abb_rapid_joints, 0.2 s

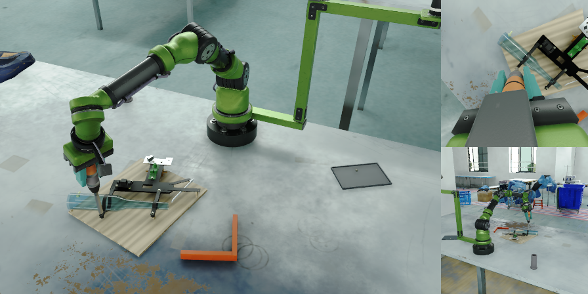R joints -5 47 -28 60 -26 93 67, 512 -151 159, -12 -29 -95, -94 35 1, 35. Camera 1054 430 787, -73 -33 -60, -41 91 0
MoveAbsJ [-5.0,46.9,-28.2,60.4,-25.8,93.5,66.7], vmax, fine, tool0;
g_MoveTo 35.2;

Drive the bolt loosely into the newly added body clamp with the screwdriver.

MoveAbsJ [-4.8,47.2,-28.2,59.8,-25.9,93.9,66.4], vmax, fine, tool0;
g_MoveTo 0.1;
